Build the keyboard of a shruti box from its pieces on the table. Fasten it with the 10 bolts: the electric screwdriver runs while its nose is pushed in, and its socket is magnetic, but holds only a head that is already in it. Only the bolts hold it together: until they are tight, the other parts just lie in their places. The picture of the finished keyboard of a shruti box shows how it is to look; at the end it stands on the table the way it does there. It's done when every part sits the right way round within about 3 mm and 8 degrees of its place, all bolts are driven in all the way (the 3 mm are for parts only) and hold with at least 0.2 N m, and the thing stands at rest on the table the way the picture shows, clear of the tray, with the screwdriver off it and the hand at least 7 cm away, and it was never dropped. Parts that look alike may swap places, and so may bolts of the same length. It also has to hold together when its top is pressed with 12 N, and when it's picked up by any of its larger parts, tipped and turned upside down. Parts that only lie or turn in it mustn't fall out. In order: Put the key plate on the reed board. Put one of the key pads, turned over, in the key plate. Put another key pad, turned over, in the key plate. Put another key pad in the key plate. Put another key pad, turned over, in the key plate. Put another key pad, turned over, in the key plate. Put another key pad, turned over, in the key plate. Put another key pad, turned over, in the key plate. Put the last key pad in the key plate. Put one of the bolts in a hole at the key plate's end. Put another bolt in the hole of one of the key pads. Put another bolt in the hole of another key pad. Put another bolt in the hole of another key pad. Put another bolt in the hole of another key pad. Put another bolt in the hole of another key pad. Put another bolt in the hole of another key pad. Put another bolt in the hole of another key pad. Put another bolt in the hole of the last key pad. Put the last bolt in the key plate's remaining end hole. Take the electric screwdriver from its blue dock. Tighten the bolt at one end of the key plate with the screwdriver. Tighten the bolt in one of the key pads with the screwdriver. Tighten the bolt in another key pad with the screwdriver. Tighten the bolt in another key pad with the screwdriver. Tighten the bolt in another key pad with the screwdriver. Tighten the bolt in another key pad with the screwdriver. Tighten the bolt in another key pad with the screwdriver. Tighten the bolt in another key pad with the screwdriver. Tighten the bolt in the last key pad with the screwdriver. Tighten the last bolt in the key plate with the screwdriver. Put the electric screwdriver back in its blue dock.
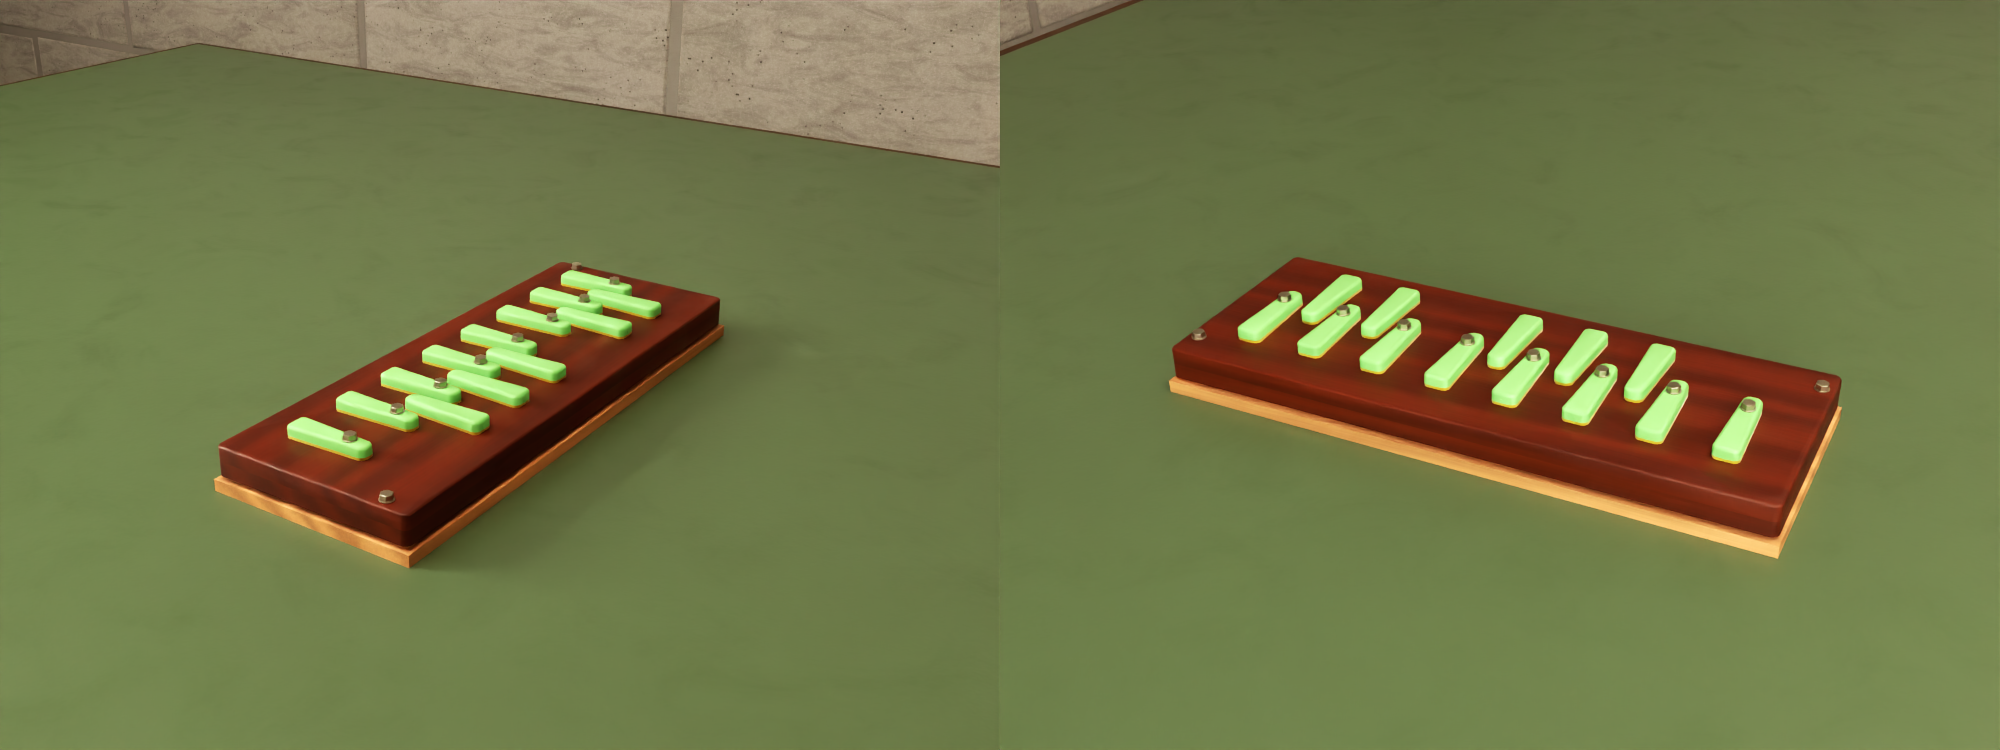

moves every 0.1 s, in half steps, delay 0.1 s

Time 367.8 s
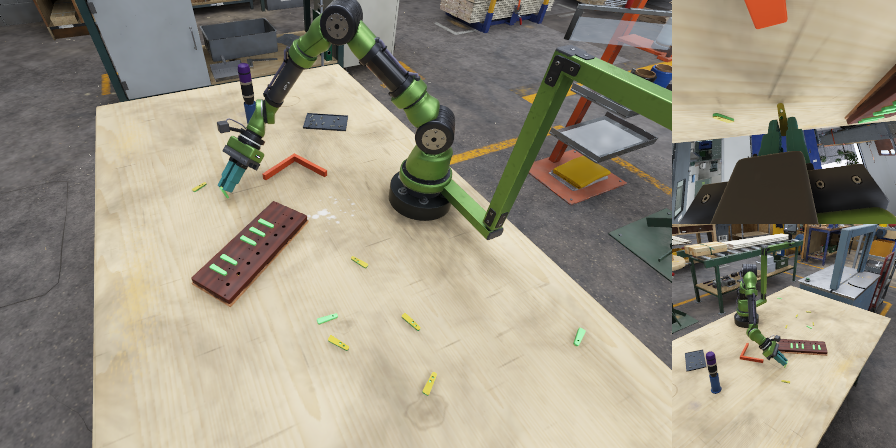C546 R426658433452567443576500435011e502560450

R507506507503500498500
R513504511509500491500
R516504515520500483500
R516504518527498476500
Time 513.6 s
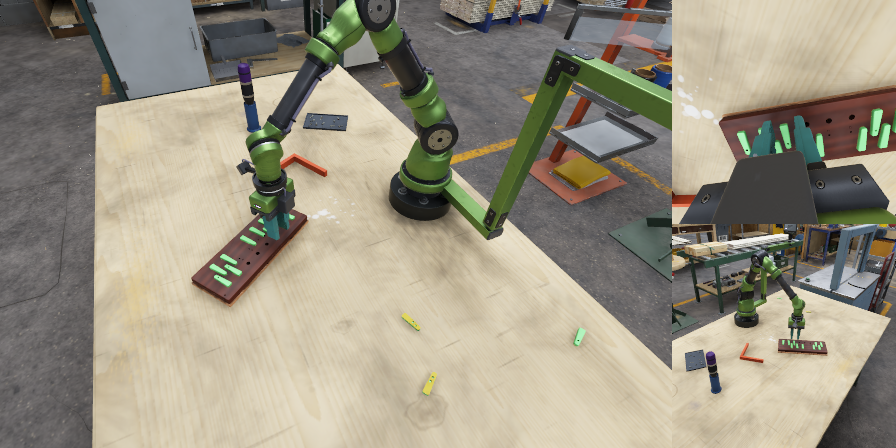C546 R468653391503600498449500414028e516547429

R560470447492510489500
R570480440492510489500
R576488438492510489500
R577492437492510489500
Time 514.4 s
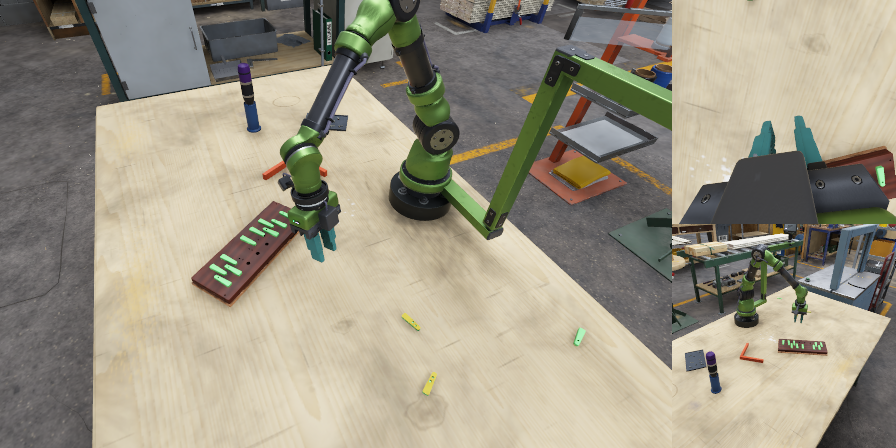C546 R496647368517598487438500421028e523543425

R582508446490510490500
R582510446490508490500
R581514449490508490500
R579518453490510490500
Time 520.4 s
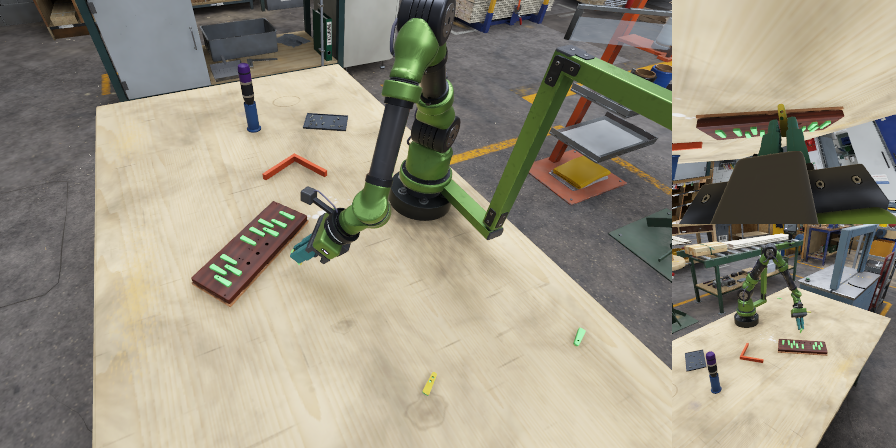C546 R478653374434573515477500403012e534545403

R492516506501494509500
hold
hold
hold
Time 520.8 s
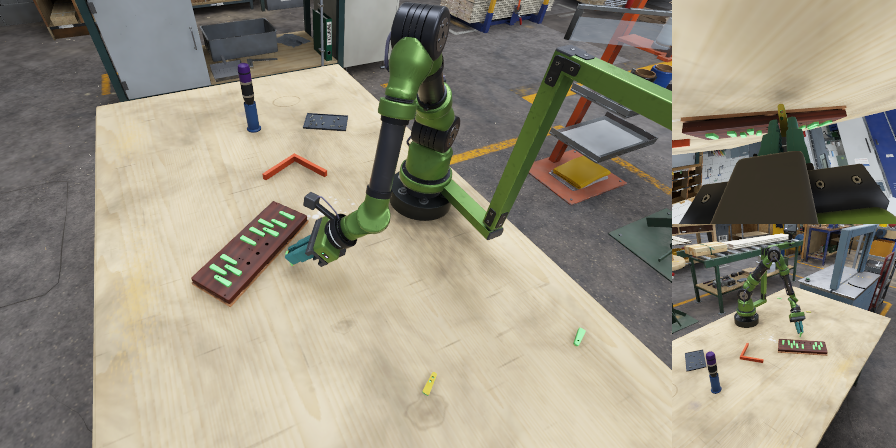C546 R475657376427567513482499402012e532548399

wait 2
R500502500
R500506500
R500510500
R502510499
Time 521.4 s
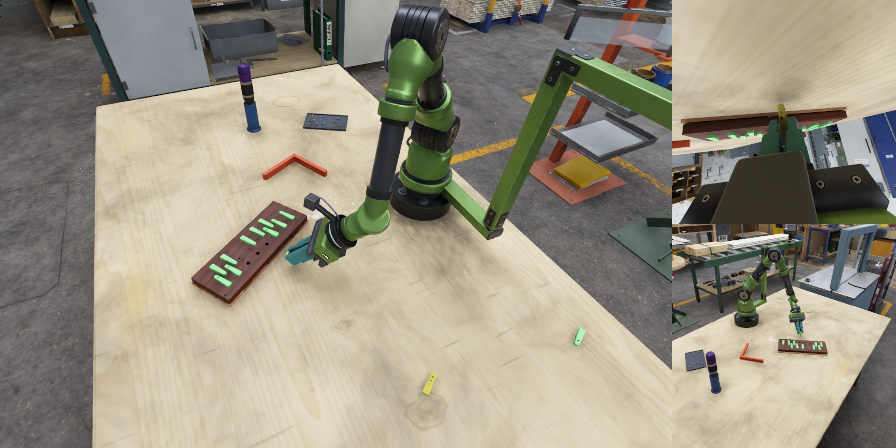C546 R475657376427567513482499402012e531548399

R506508498502500499500
R512504499499500496500
R519502499498500484500
R522502499496500471500
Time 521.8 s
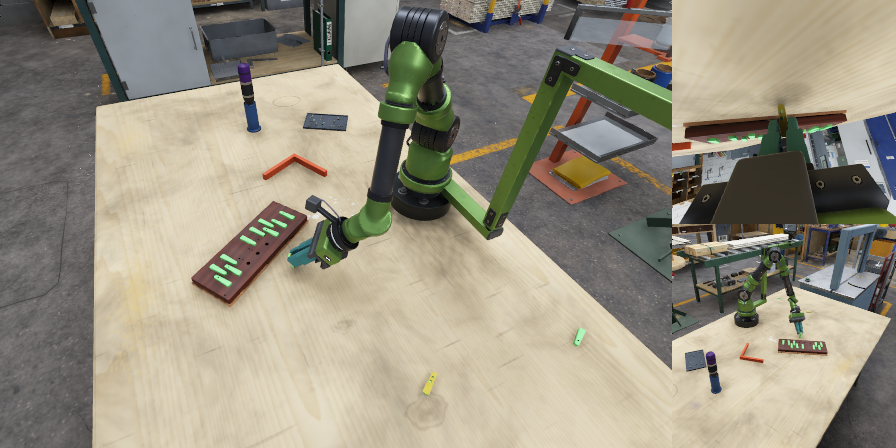C546 R477658376428568512482499402012e531549398

R523504498495500462500
R525504497492500459500
R524506495492500459500
R522508496492500459500
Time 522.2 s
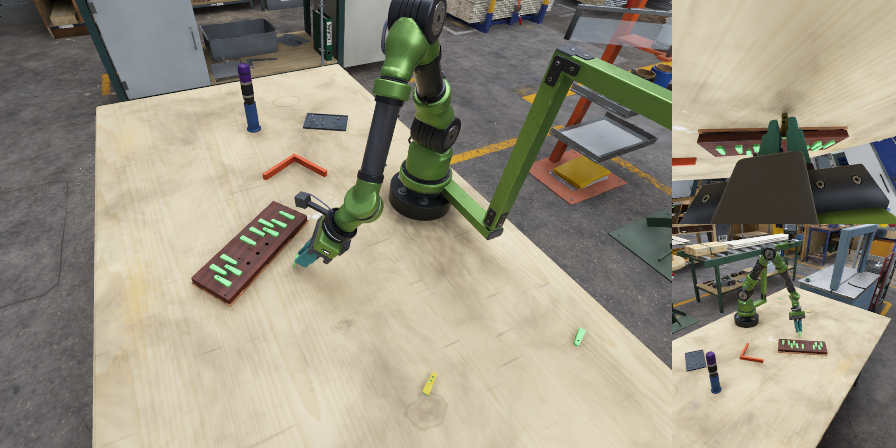C546 R482659375449585509482500402012e531545407

R522512496492500459500
R522514496492500459500
R520520498493500460500
R518522497493500460500
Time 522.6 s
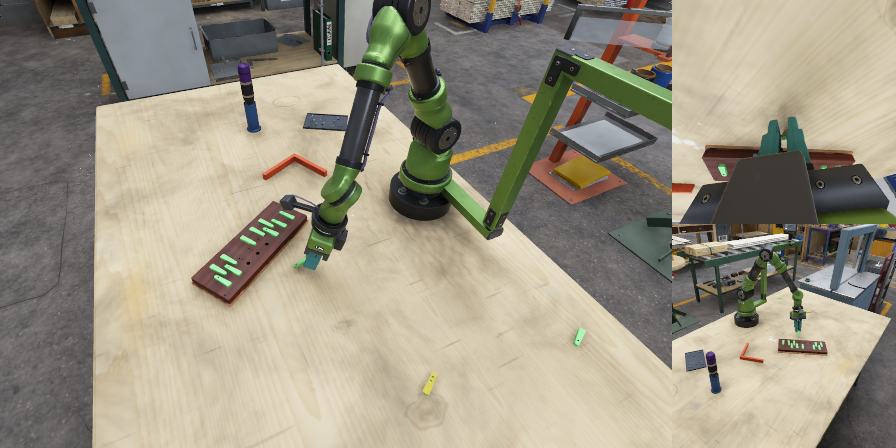C546 R487660374476597504482500402012e526544414

R512522499493500466500
R509520499494500472500
R507516500497500482500
R504512499498500494509
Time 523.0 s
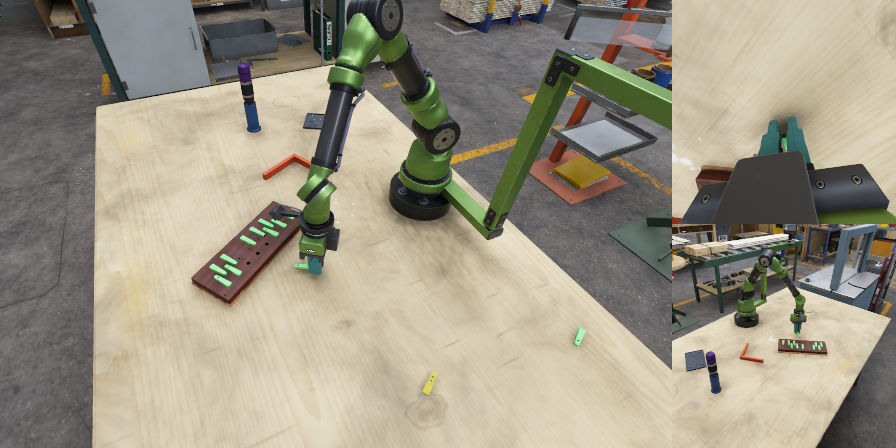C546 R489665373498600500482500402012e515549419

R502508499499500498500
hold
R500500500
hold
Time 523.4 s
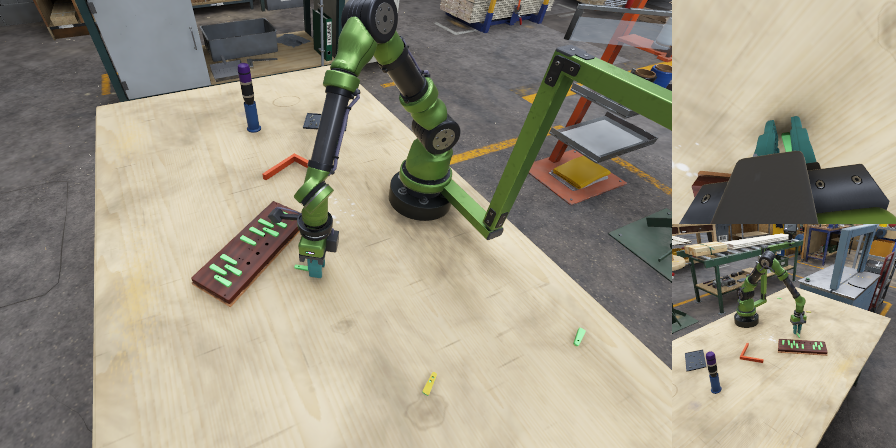C546 R490666373500600499482499402021e513550419

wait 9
R498500501
R494500502
R488500501
R487502502502502499500
R490502503503502500488
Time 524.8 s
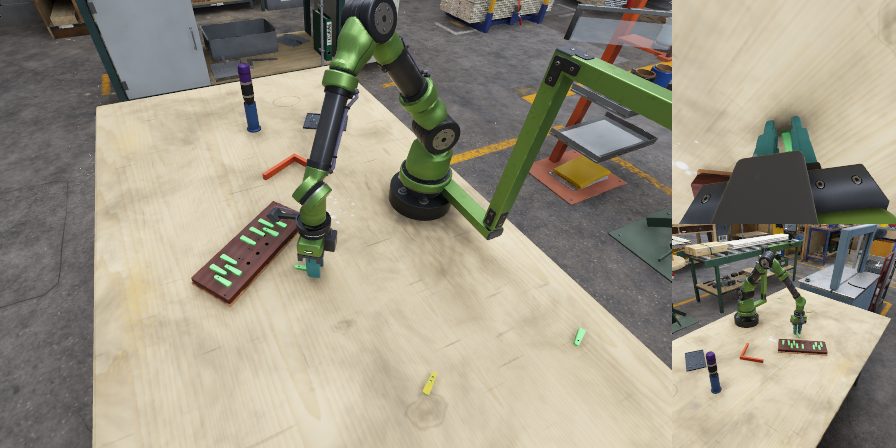C546 R488666373500600499482499402021e513550419

R494500502
R497500500500500500500
hold
hold
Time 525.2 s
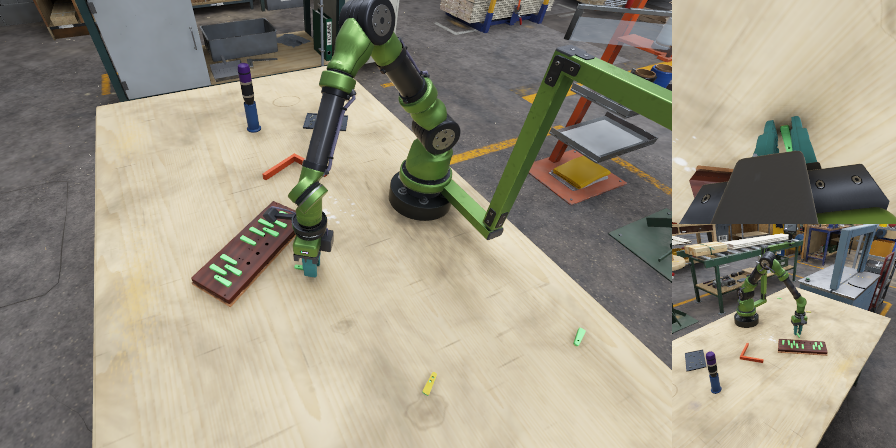C546 R487666374500600501482501402021e512551419

hold
hold
R500500500500500500497
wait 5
R500498500
R500494500
R496484501500502500500
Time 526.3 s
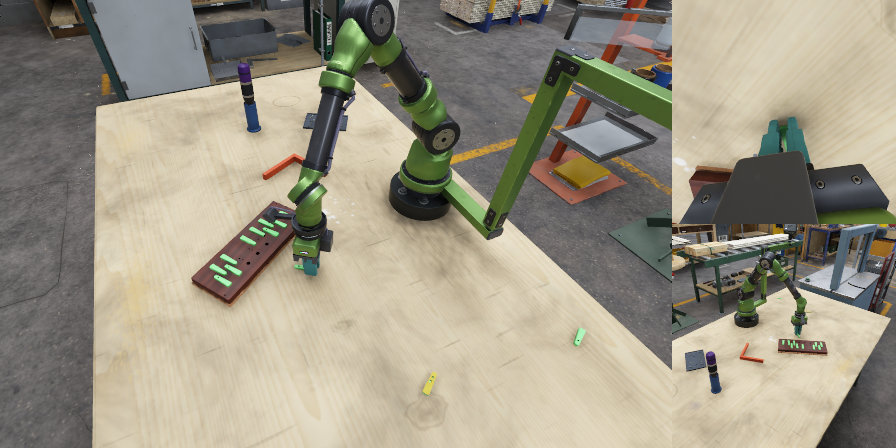C546 R487666374500600501482501402011e512551419

R489474505500506500500
R475464513500510500500
R459460522500516500500
R444464528500520500500
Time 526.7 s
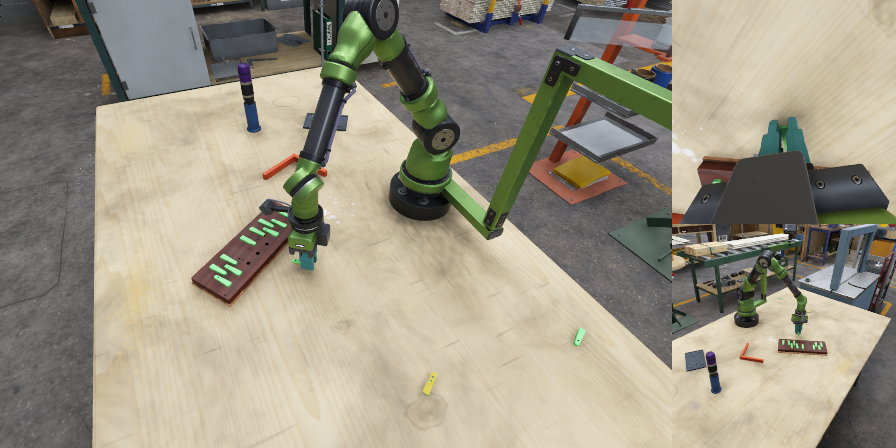C546 R484661375500600501478500403011e514549422

R433472534500524500500
R430486536500524500500
R434498535500524500500
R445508530503520500500
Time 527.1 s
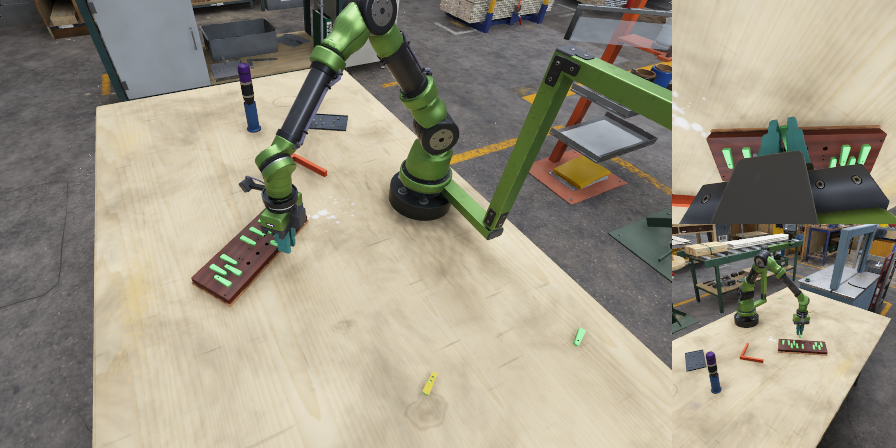C546 R469655383500600500460500408011e512550426

R458512523503516500500
R473510514500510500500
R485508511500506500500
hold
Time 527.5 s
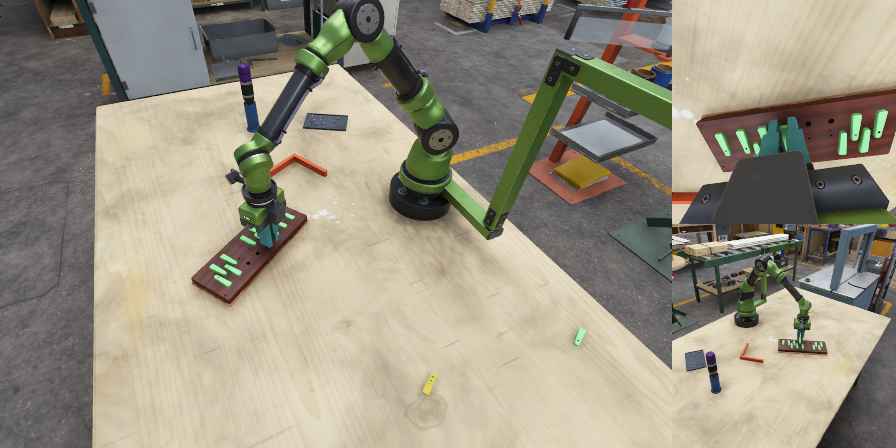C546 R461657387501600501451501413011e508553427

R498502501
hold
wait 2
R500500500498502501500
hold
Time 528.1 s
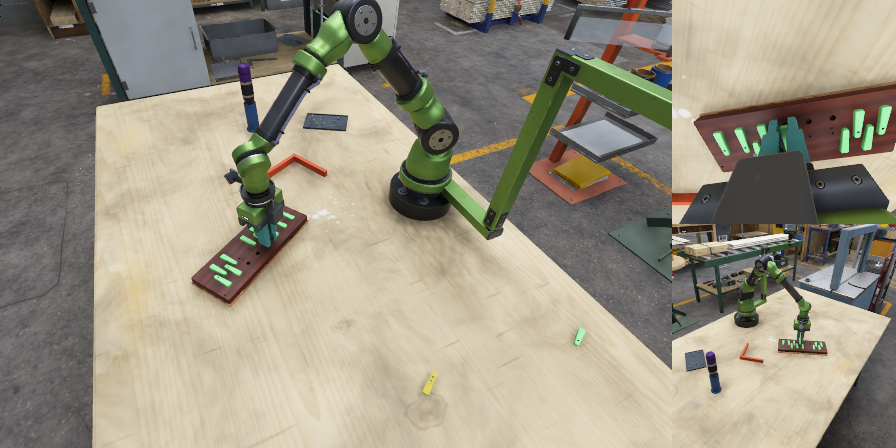C546 R461657387500600501450501414011e508553427

R500500500500500500500
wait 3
R499504498
R499506498
R500510500
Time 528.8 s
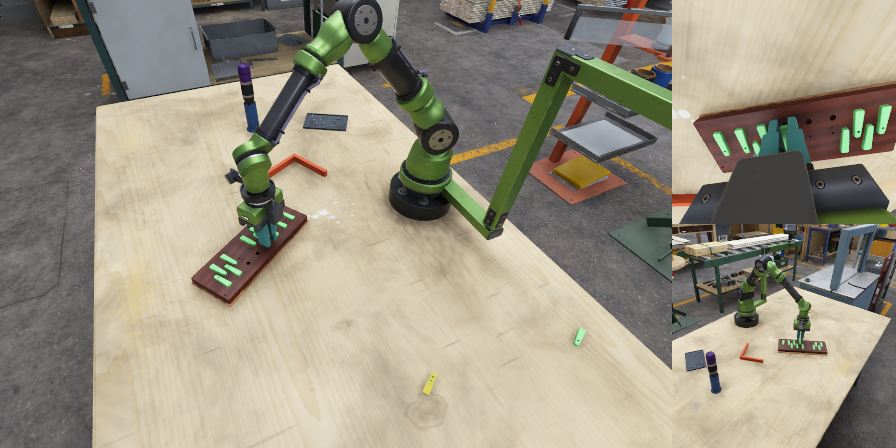C546 R461658387500600501450501414011e508553427

R500512500
R500510500
R500506500
R500504500
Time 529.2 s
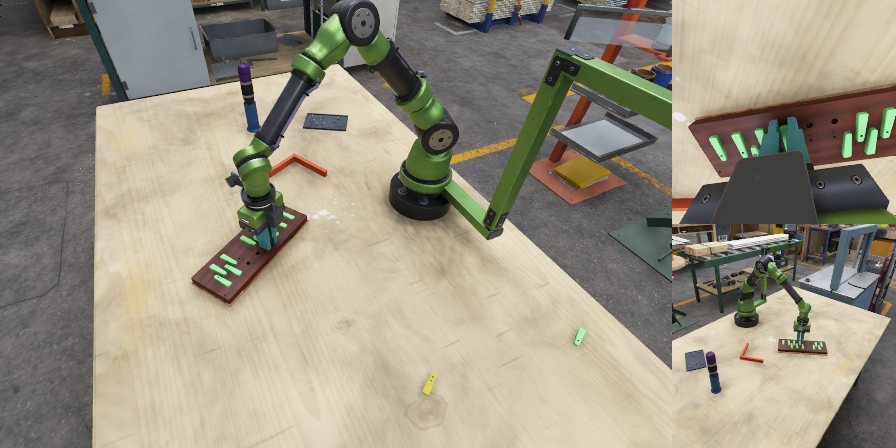C546 R461660387500600501450501414011e507554426

R500504500
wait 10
R500502500500500500509
hold
hold
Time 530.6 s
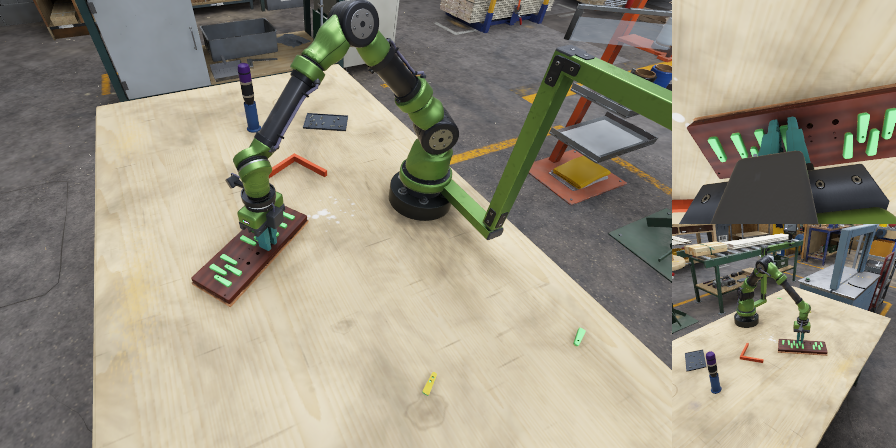C546 R461660387500600501450501414011e506554426

hold
hold
hold
hold
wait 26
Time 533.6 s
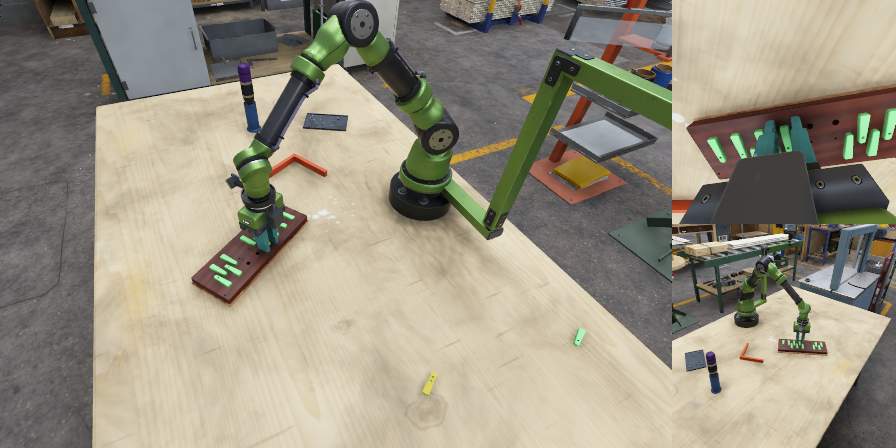C546 R461661387500600501450501414020e506554426

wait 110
R500496500
R500490497
R504482495500498500508
R509474486500490500500
R518464474500482500500
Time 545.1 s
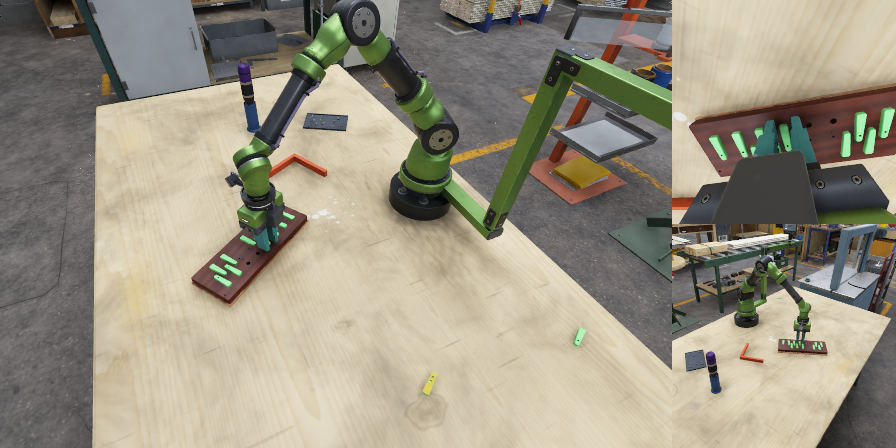C546 R461658387500600501451501413020e508553426

R532462455500472500500
R545464443500464500500
R554472431500462500500
R559480425500462500500
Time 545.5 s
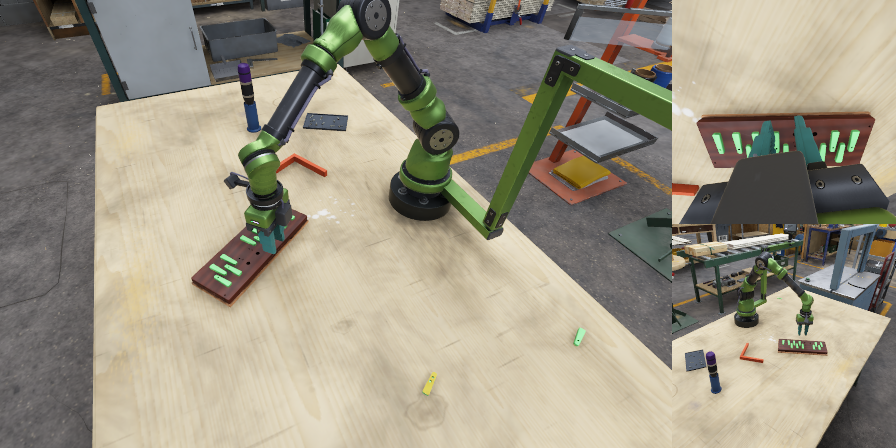C546 R467651378500600501468501405028e512550425

R564486424500464500500
R565490423500466500500
R566496425499466498500
R568498426499466498500
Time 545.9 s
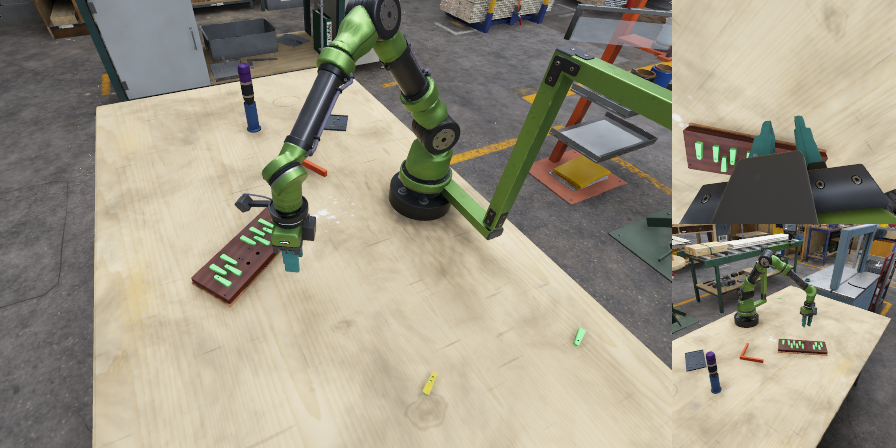C546 R483647360499600501497501400028e515549417

R566498428500468500500
R568500426500468500500
R569504428500468500500
R570504430499468498500
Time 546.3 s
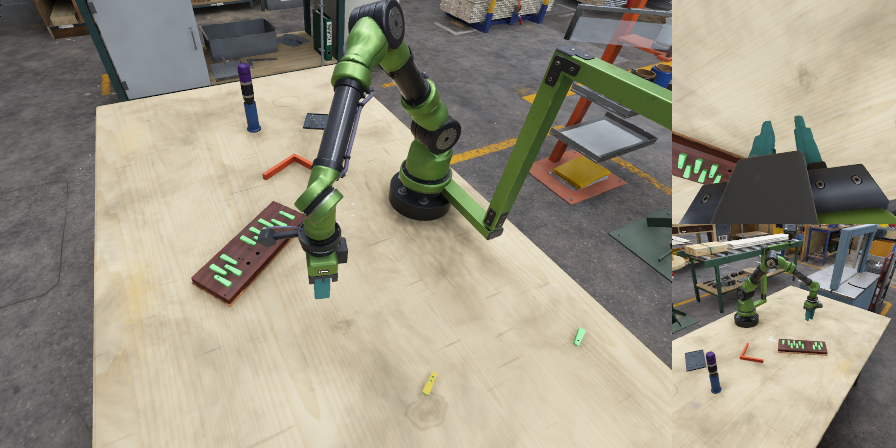C546 R495647347499600501518501402028e516551410

R570506432499468498500
R572508433500468500500
R574510434500468500500
R574512434500466500500
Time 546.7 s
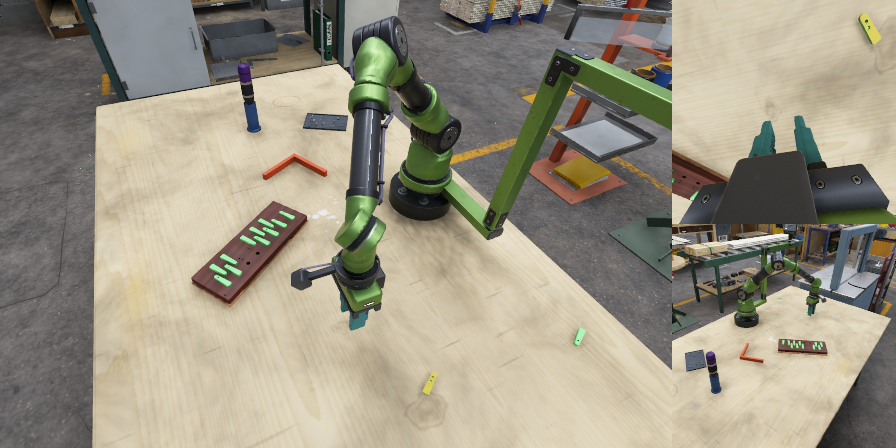C546 R510649332500600501541501409028e518555400

R573514437499466498500
R571516438497464500500
R569522442498462501500
R566528445500462500500
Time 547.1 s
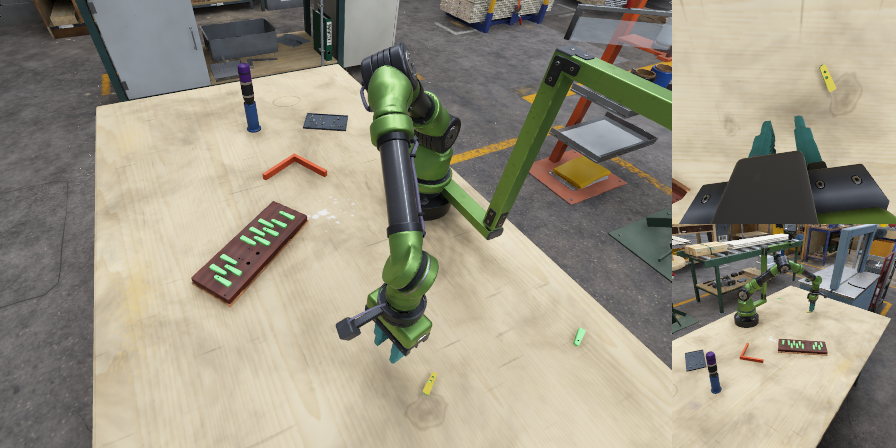C546 R526651319500600501563501422028e521562389

R558530453500466500500
R545530463499470498500
R528526474499478498500
R515518487497488500500
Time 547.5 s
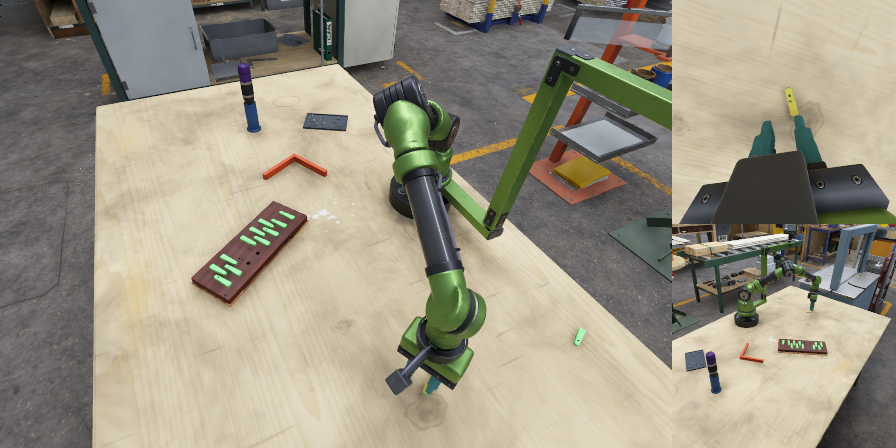C546 R539658308500600501582501443028e526571377

R505510494498494501500
hold
hold
R500500500
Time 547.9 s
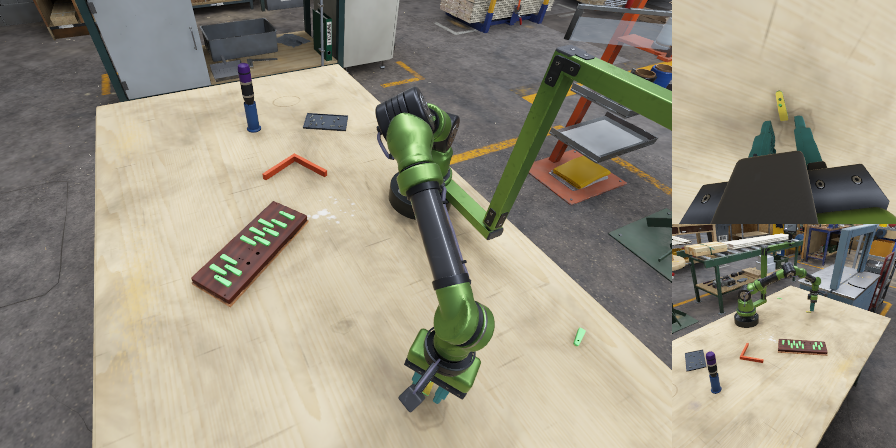C546 R540660307499600500584501446028e526572376

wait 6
R500504500
R500508500
R500514500
R500518500499502498500
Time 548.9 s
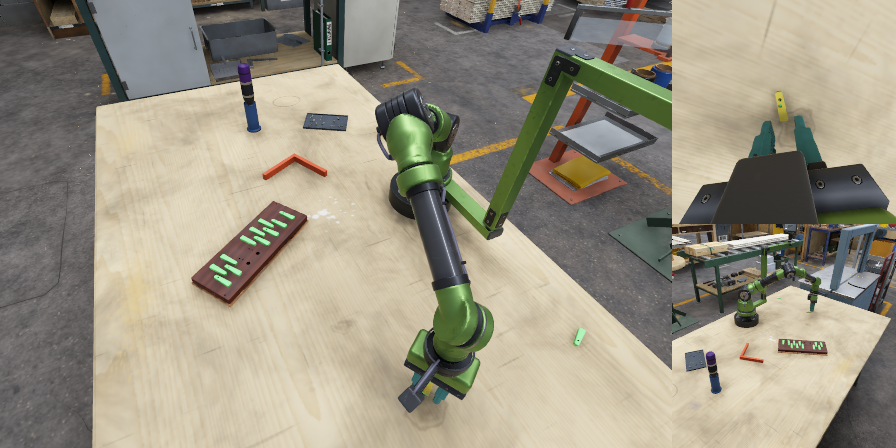C546 R540661307500600500584500446028e526572376

R500518500
R500516500
R500512500
R502508499500500500481
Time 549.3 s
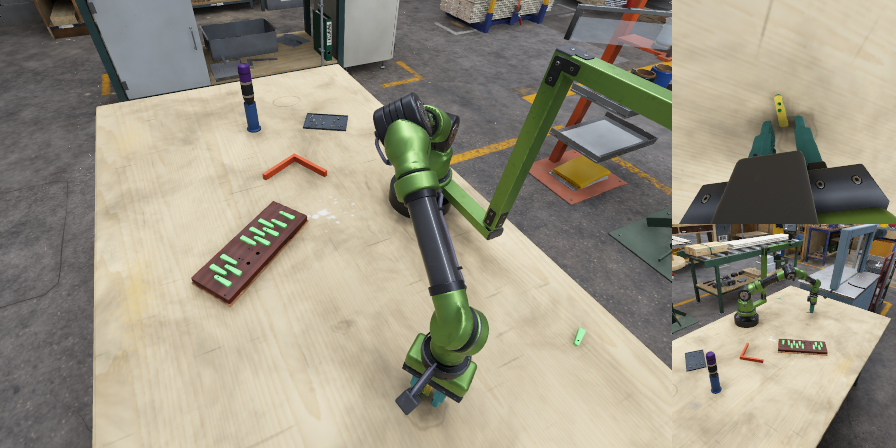C546 R540665307500600500584500445028e526574375

R502504499
hold
hold
hold
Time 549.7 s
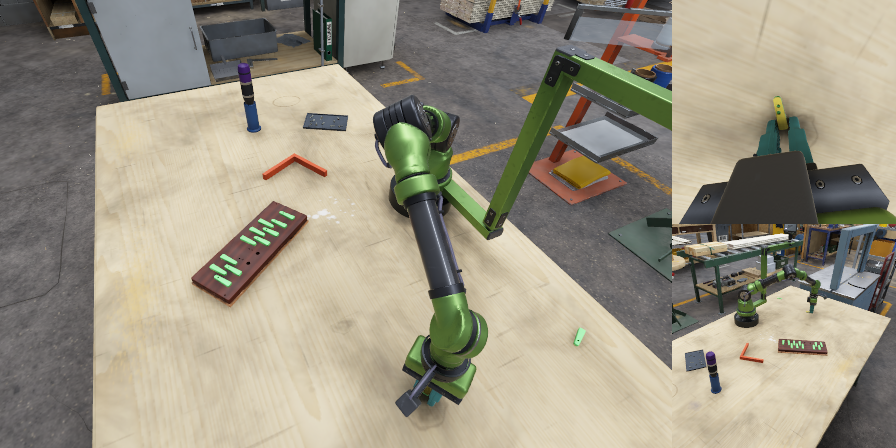C546 R540666307500600500584500445011e526574375

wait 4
Re512494499
hold
hold
hold
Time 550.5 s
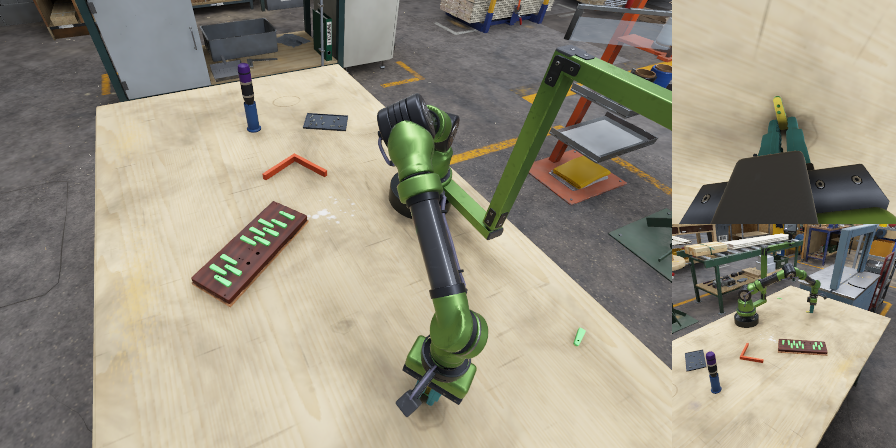C546 R540666307500600500584500445012e527574375

hold
R500498500
R500496500
R497486502498502501500
R492470506495504504500
R483456510489508508500
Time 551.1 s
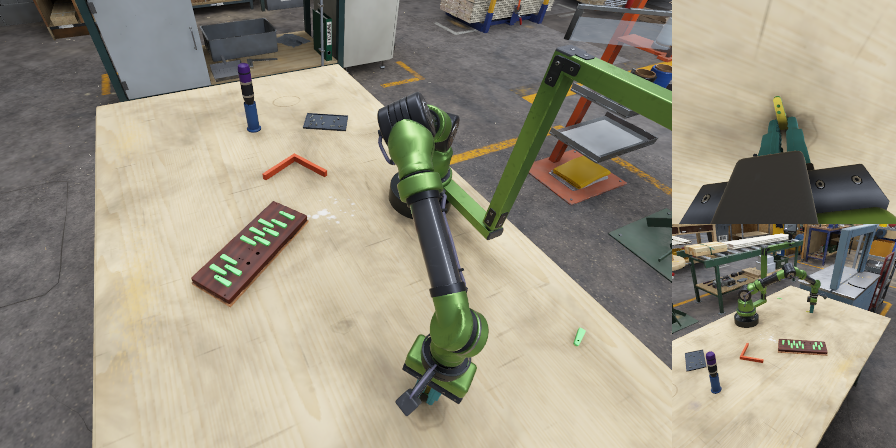C546 R540665307500600499583500445012e527573375

R468444518481514514500
R450440526475520520500
R434446535472526526500
R424456542468528531500
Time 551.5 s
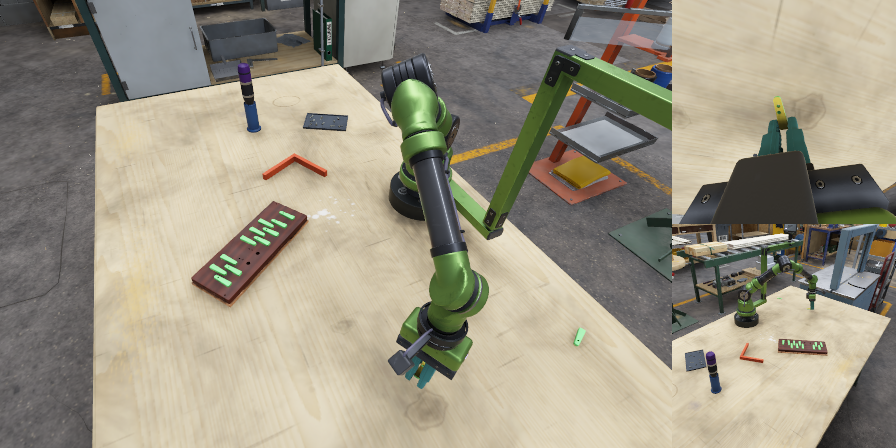C546 R532652311487598484576500435012e530556389

R418466550467528533500
R414478555471530536500
R411486557473530537500
R412494559474530539500
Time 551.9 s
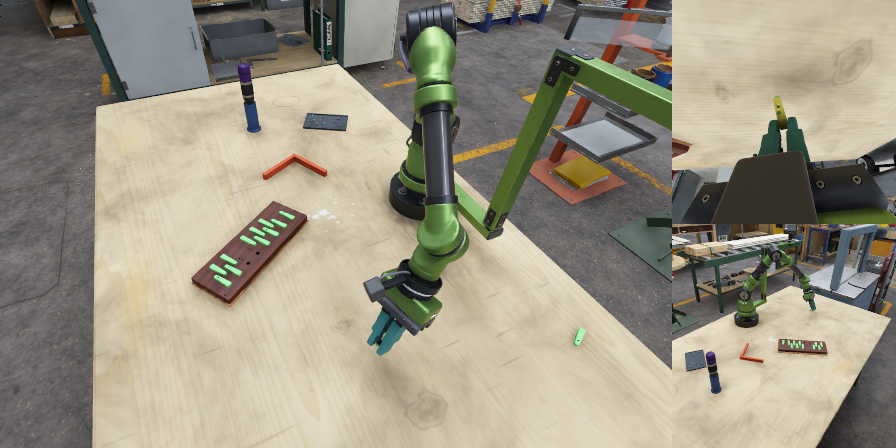C546 R516646321462588470563501422012e537547398

R413498561474530539500
R416504561478530541500
R417510560479530542500
R421516557480530544500
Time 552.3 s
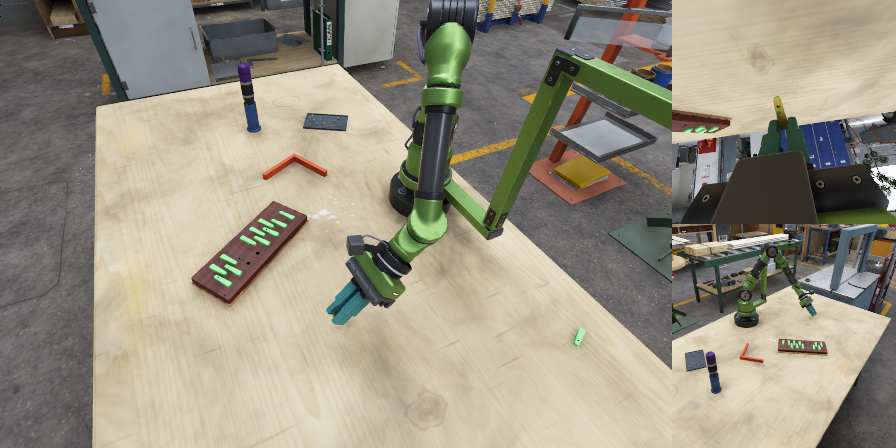C546 R498646334433567467545501410012e543545398

R427524553483530545500
R438528545488526541500e485566422
R453530534490522534500
R469524525493516525500
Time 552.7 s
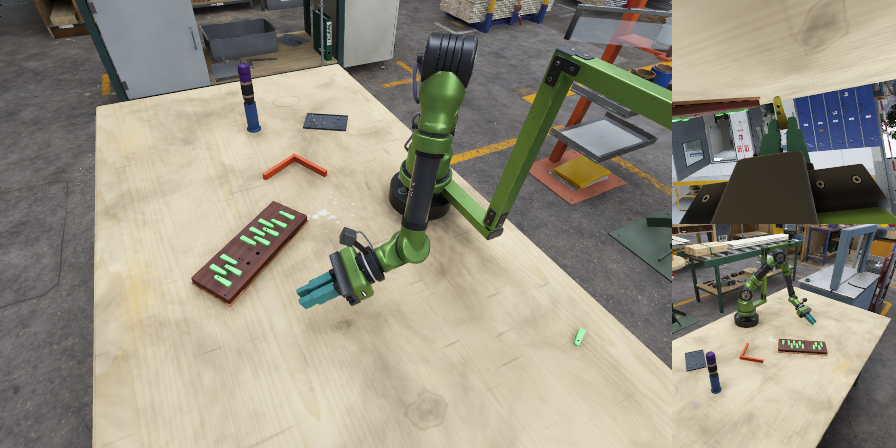C546 R481651346409536479523500403012e540559381

R485516513496508515500
R495510506
R498504501500502503500
hold
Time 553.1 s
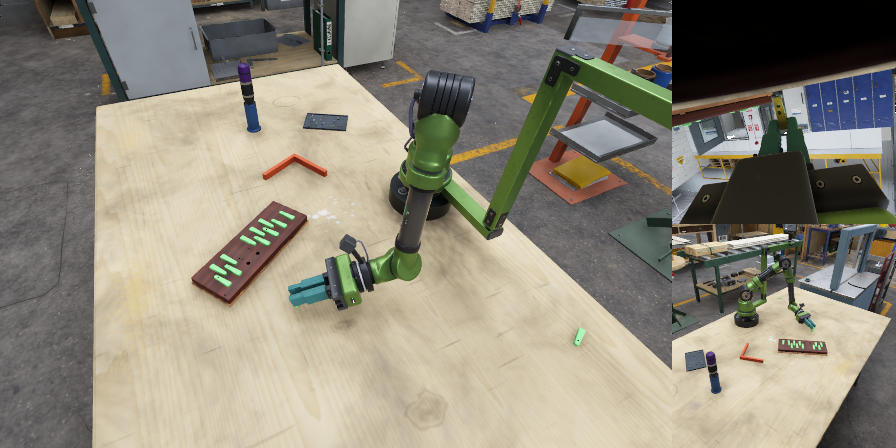C546 R478655348405526483517499402012e540565376

R500500500
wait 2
R500502500
R500506500
R500508500
